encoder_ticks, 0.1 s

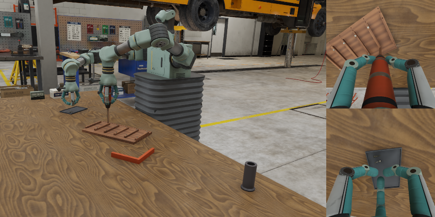R joints 86 25 -96 67 -120 97 -71, 611 -176 45, 0 0 -100, -11 -99 0, 13, tips 0 -15 132, 13 7 132, -13 8 133. L joints 117 30 -129 97 -90 75 -26, 524 184 140, 2 0 -100, 50 -87 1, 25, tips 0 21 145, 17 -10 145, -18 -10 145. Torso joints 290. Base. Camera 1074 1505 502, -54 -80 -27, -83 55 4
3026,2327,953,2811,682,3154,1245,13,0,-15,132,13,7,132,-13,8,133,3379,2385,586,3154,1023,2906,1752,25,0,21,145,17,-10,145,-18,-10,145,290,0,0,2048

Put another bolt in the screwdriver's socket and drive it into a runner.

3026,2327,953,2812,682,3154,1245,13,0,-15,132,12,7,132,-12,7,132,3375,2385,585,3156,1020,2902,1757,10,0,-4,130,-19,9,116,20,7,114,290,0,0,2048
